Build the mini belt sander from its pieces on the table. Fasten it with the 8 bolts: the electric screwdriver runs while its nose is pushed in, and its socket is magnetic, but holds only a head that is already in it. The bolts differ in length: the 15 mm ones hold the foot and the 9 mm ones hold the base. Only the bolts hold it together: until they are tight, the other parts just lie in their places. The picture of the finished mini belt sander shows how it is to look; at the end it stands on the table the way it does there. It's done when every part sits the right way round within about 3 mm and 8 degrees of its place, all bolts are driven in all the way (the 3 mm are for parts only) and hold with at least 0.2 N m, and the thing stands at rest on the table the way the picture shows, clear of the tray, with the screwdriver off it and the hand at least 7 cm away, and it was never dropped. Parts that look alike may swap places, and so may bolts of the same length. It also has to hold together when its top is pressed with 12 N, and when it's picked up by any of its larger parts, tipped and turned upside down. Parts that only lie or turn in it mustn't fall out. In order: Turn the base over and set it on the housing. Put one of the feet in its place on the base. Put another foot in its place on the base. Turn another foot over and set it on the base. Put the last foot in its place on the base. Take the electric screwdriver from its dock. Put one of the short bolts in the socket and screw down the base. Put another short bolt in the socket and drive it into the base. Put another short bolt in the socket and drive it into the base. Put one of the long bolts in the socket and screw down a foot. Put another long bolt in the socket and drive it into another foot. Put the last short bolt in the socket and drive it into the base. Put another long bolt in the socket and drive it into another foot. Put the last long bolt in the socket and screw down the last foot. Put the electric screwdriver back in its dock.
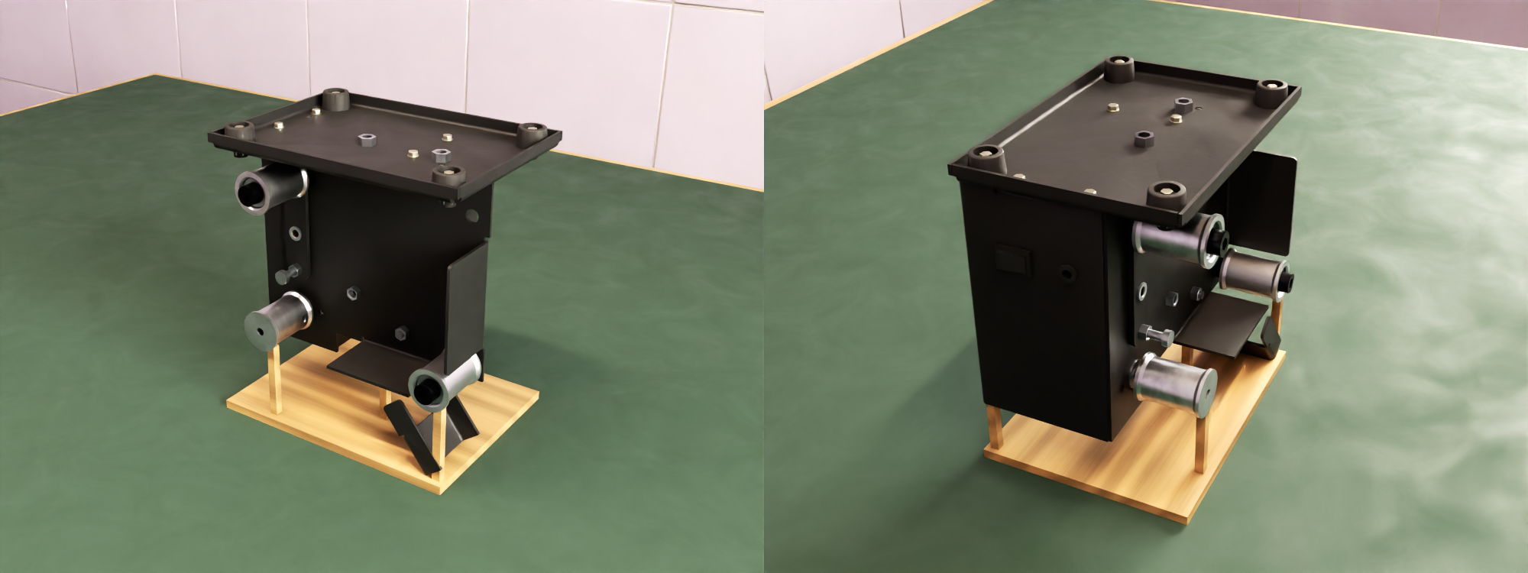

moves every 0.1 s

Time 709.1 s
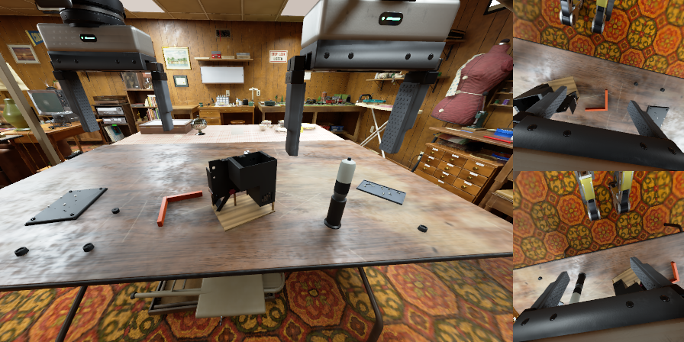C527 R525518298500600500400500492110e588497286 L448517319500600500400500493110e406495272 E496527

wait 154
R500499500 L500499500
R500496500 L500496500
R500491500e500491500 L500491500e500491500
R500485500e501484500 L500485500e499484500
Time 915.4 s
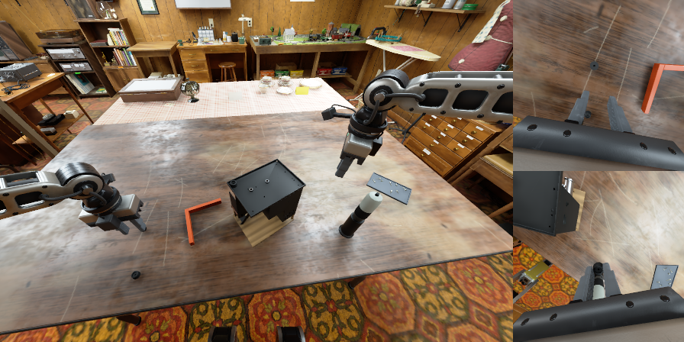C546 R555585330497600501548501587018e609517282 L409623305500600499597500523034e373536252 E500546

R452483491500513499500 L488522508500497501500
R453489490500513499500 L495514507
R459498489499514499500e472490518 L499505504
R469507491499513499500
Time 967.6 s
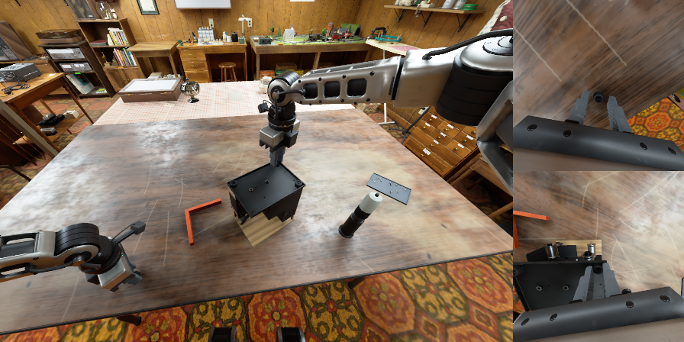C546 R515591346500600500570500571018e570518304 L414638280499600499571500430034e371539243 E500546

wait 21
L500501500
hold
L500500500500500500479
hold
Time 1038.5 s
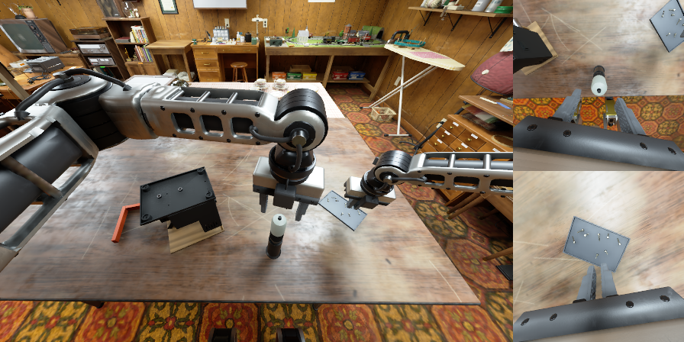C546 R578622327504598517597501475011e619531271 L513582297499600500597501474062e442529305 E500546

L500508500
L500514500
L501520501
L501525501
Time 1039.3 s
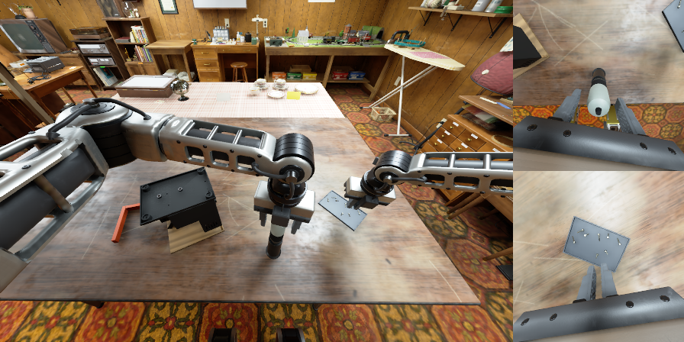C546 R578621327504598517597501475011e619531271 L513600297499600500597501474062e442538305 E500546

L500517500
L500512500
L500509500
L500507500
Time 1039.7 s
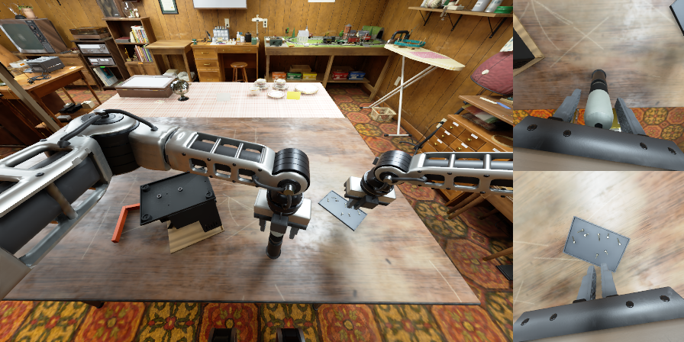C546 R578621327504598517597501475011e619531271 L513606297499600500597501474062e442541305 E500546

hold
L500501500500500500460
L500500500500500500460
L500500500500500500460
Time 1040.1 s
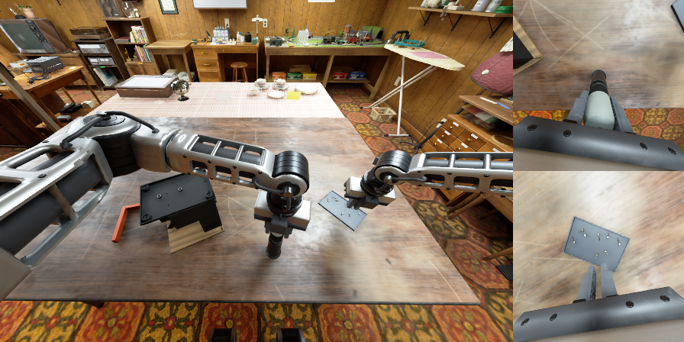C546 R578621327504598517597501475011e619531271 L513607297499600500597501474037e442542305 E500546

L500500500500500500490
L500500500500500500490
L500500500500500500490
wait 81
R502502500499498500500 L500496500
R504504500497495500500 L500491500
R508509498494488500500 L500481500
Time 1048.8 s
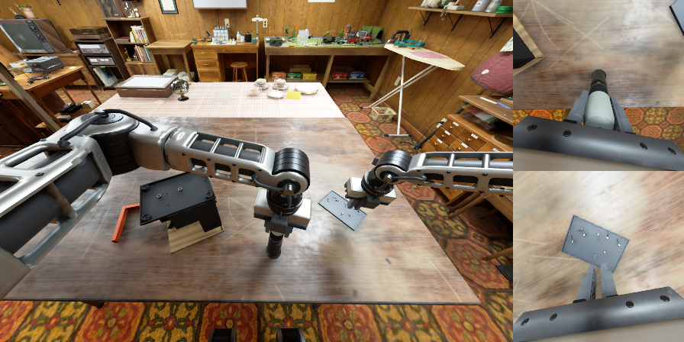C546 R579623327503599514598500480011e618532271 L513604297499600500597501474037e442541305 E500546

R513514498491480500500 L500471501
R514518498490477501500 L500467501
R511519498491478501500 L500467500
R506517498494485501500 L500467499
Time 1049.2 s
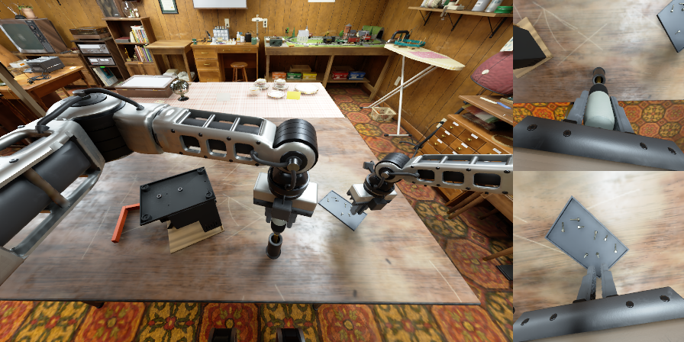C546 R584631326500600501599500512011e617534274 L513591297499600500597501474037e442535305 E500546

R502513499 L500467500
R500508500500498500500 L498467502
R500503500 L495466505499499500500
L488465513499497499500
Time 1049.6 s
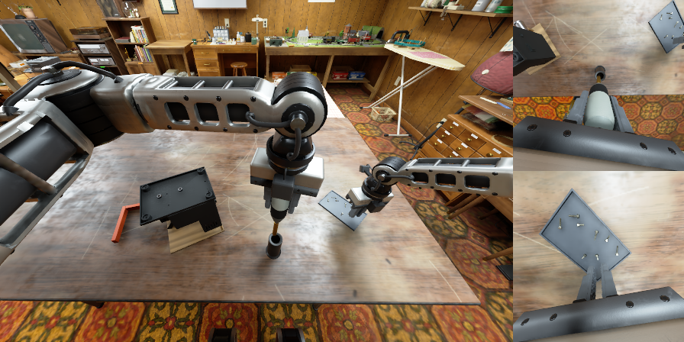C546 R585634326499600500599501515011e615536276 L511576299500600499597500475037e440527305 E500546

L482465523499494499500
L478464528499492499500
L479463528500491500500
L479462527501490501500e485477494
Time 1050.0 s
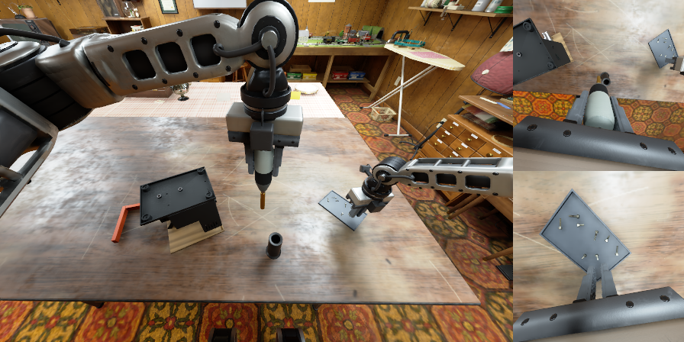C546 R585633326500600500599500515011e616536275 L503563309501600498599499485037e432520304 E500546

L479462526502490501500e486470491
Re499498502 L483470526502491501500
L489481527501493501500
L497492523500496501500
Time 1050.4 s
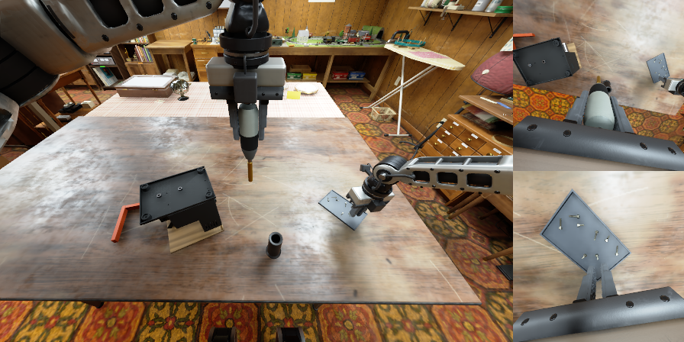C546 R585633326499600500599501515011e615535276 L496549322500600500600500499037e429511301 E500546

L503500515
L504502507
hold
hold
hold
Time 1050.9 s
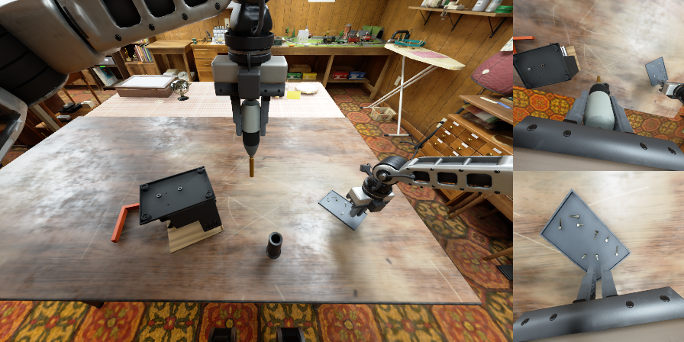C546 R585633326500600500599500515011e615535276 L497550324499600500600501500037e431511302 E500546

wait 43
R500501500
R500505501
R500509502
R499511502
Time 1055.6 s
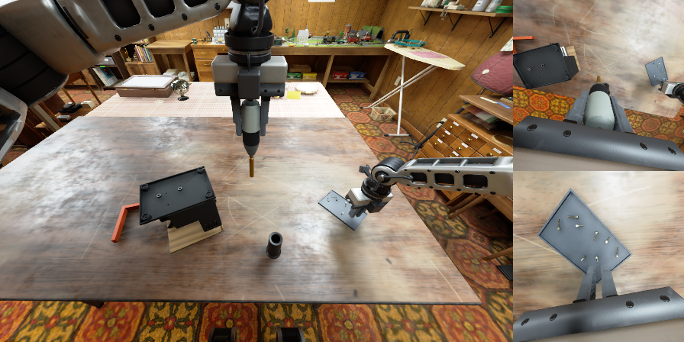C546 R585635326500600500599500515011e615536277 L497550324499600500600501500037e431511302 E500546

R499511502
R500507502
R500505500
R500504500
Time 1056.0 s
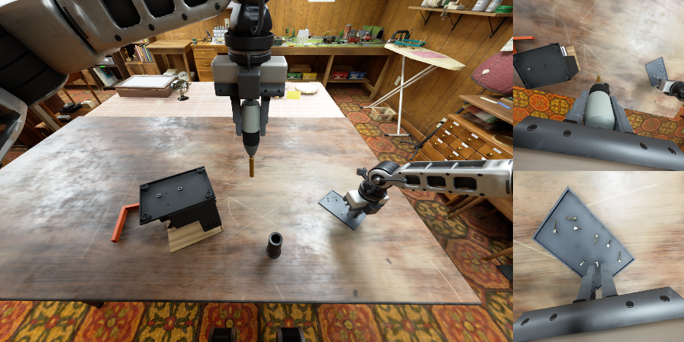C546 R585638327500600500599501515011e613538278 L497550324499600500600501500037e431511302 E500546

R500504500
R500504500
R499504500
hold
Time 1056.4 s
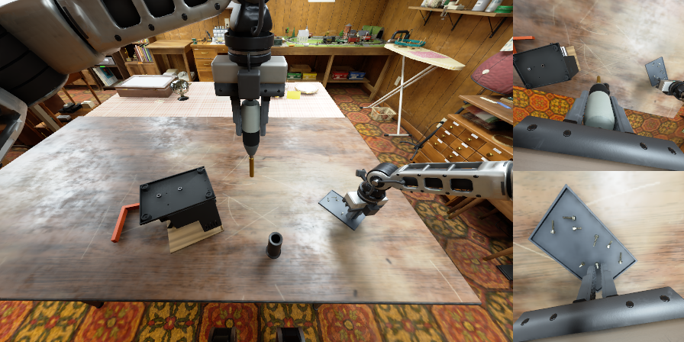C546 R585640327500600500599500515011e613539279 L497550324499600500600501500037e431511302 E500546

hold
hold
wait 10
R500502500500500500489
hold
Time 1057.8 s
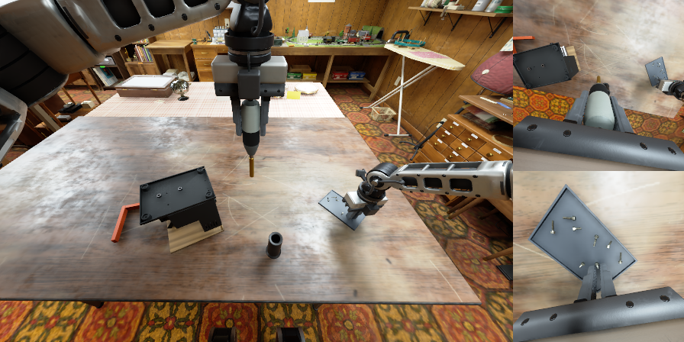C546 R585640327500600500599500515009e613539279 L497550324499600500600501500037e431511302 E500546

R500502499
hold
hold
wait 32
R500499499
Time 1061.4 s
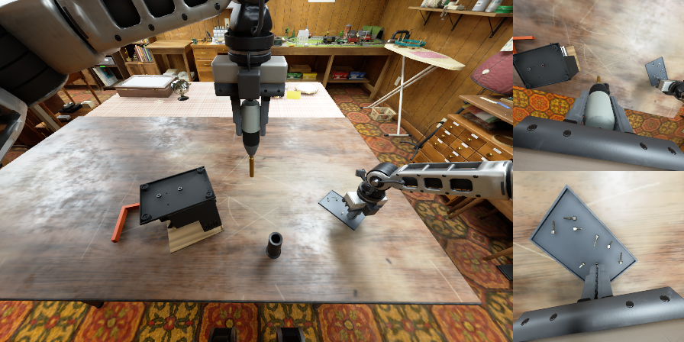C546 R584640327500600500599500515002e613539279 L497550324499600500600501500037e431511302 E500546

R500493499
R499484500500499502500
R497475501501496505500
R488470501502490509500
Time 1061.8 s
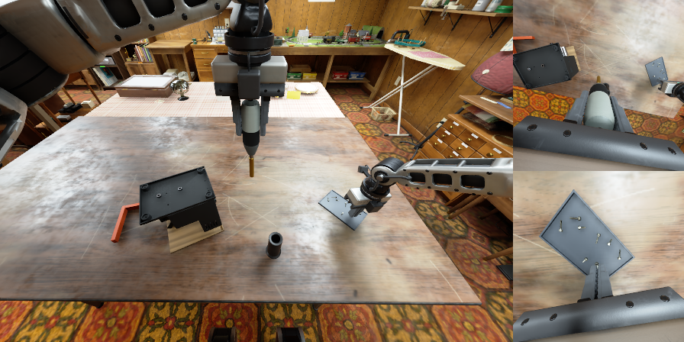C546 R584633327497600501598503517002e615536276 L497550324499600500600501500037e431511302 E500546

R472469503503482516500
R458470504504477522500
R450472504506475525500
R447474503509475526500
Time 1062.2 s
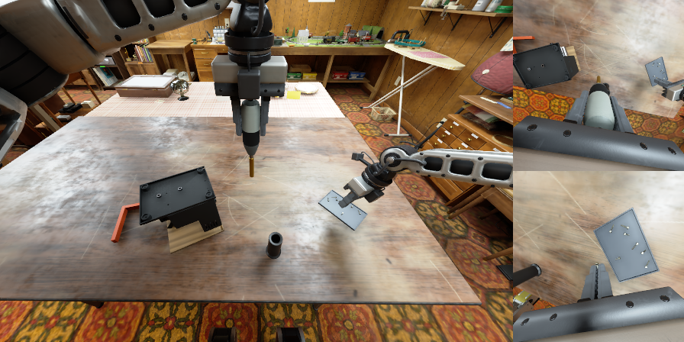C546 R568620328468595501583528547002e618535272 L497550324499600500600501500037e431511302 E500546

R446475502512475526500
R446474501513476526500e497510503
R446472501515478526500
R448471501518480525500
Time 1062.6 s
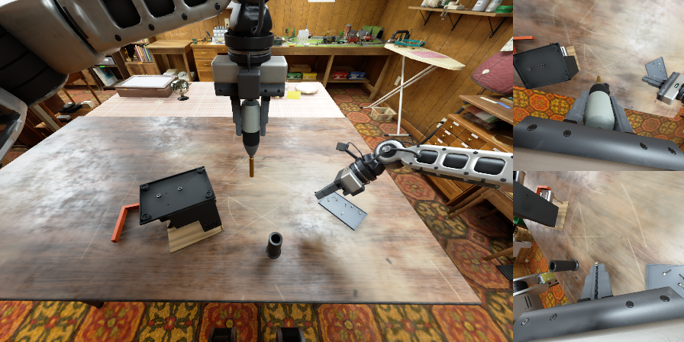C546 R547610328438578500552541575002e617539273 L497550324499600500600501500037e431511302 E500546

R449471500520482525500
R449470501521484525500
R450471502523486525500
R452473501523488524500
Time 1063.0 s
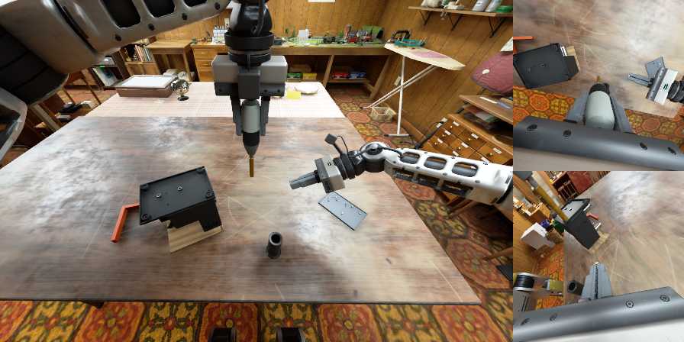C546 R522596329411546500512524596002e613549274 L497550324499600500600501500037e431511302 E500546

R455478500520491521500
R460483500516495516500e483521508
R467489500510498510500
R475494500506499505500
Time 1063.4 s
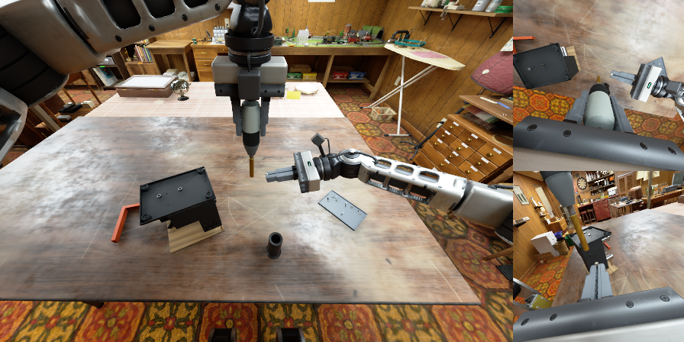C546 R505589329403523499500502600002e606559278 L497550324499600500600501500037e431511302 E500546

R482497500
R489498500
R495499500
hold
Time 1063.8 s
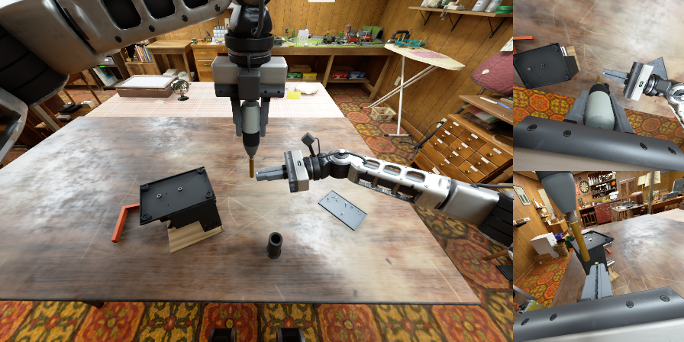C546 R499588329402521499499500600002e604560280 L497550324499600500600501500037e431511302 E500546

R500500500
hold
L500499500
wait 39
L501499500
L502499502
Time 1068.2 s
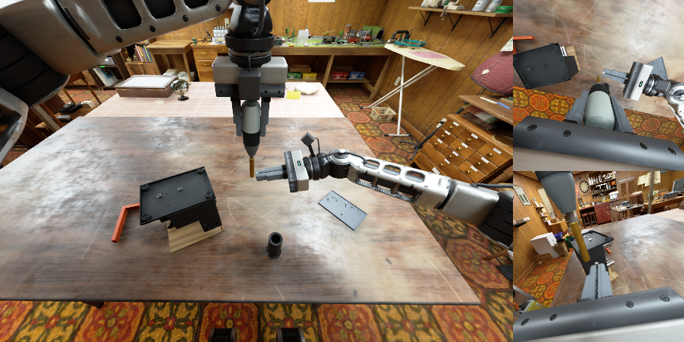C546 R499588329402522500499500600002e604560280 L497550325499600500600501500037e431511302 E500546

L503498504
L503498505
L503499505
L503499504
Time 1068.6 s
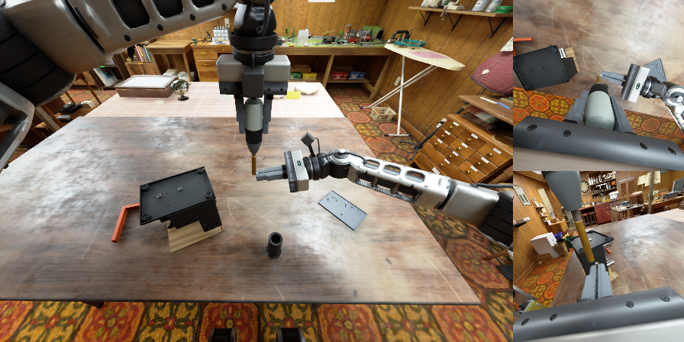C546 R499588329402522500499500600002e603560280 L498550327499600500600501500037e433511302 E500546

L503498504
L503498504
L502499504
L502501502
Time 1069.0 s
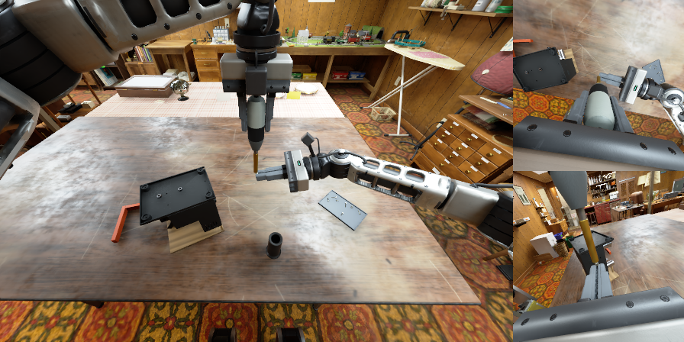C546 R499588329402522500499500600002e603560280 L499550329499600500600501500037e435511302 E500546

hold
L500501500
L500500500
hold
R500499500
hold
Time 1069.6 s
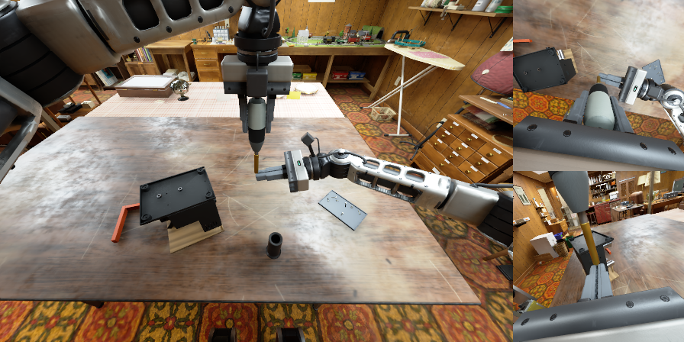C546 R499588329402522500499500600002e603560280 L500551329499600500600501500037e435511302 E500546

L500500500
hold
L500500501
L499499500
L498500499
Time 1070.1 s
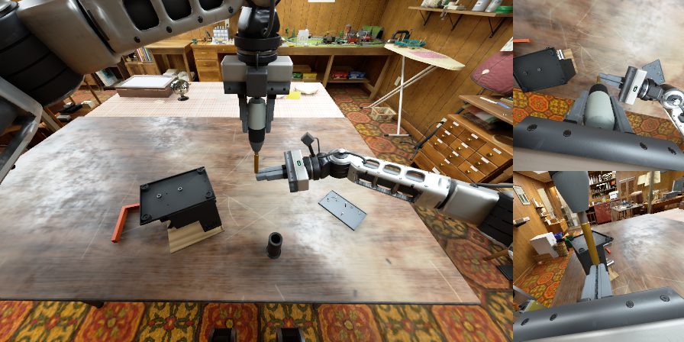C546 R499588329402522500500500600002e603560280 L500551329500600500600500500037e435511302 E500546

L499500498
hold
L501500499
L502500499
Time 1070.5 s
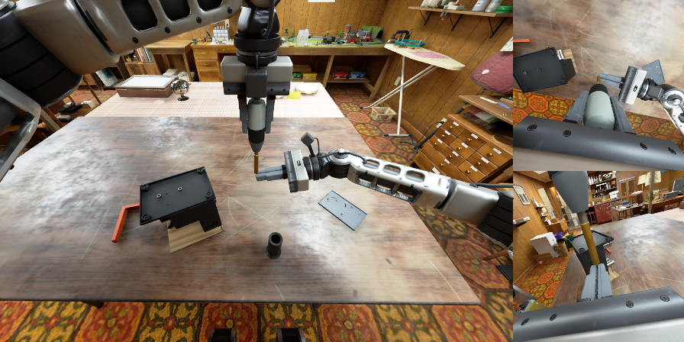C546 R499588329402522499499500600002e603560280 L500551328499600500600501500037e434511302 E500546

L502500500
L501500501
L500500501
L499500501
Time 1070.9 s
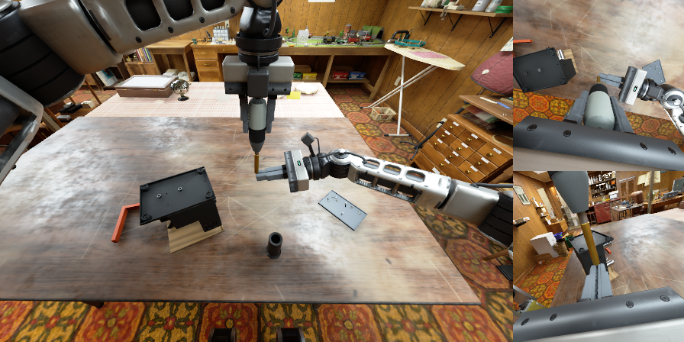C546 R499588329402522500500500600002e604560280 L500551329499600500600501500037e435511302 E500546

L499500500
L499500499500501500500
L500500499500507500500
L500500499500514500500
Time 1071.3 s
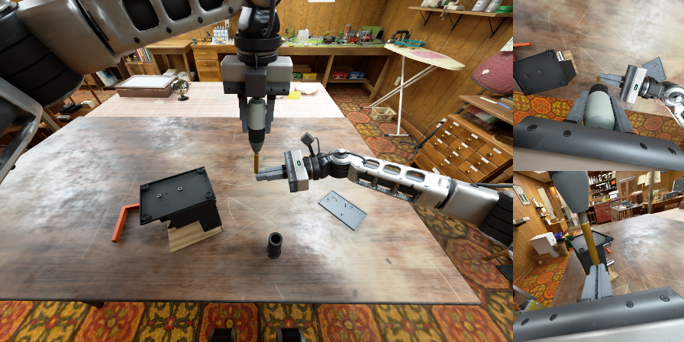C546 R499588329402522500499500600002e603560280 L500551329499600500600501492037e435512302 E500546

L500500499500520500500
L499500499500524500500
L499500500500527500500
L499500500499528500500e498494498
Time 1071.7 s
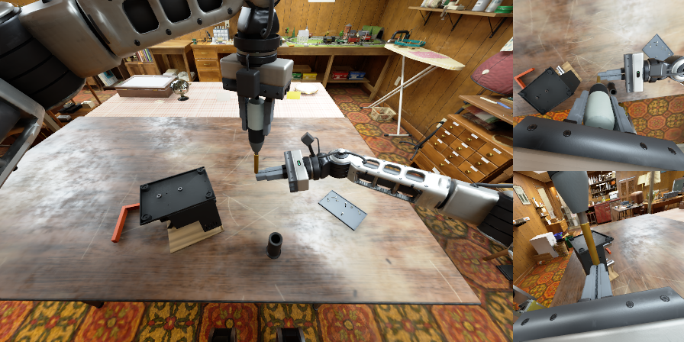C546 R499588329402522500499500600002e603560280 L499551328499600500592501462037e435513303 E500546

L499500500499527500500
L500500499500527500500
L500501499500528500500
L500500500500528500500
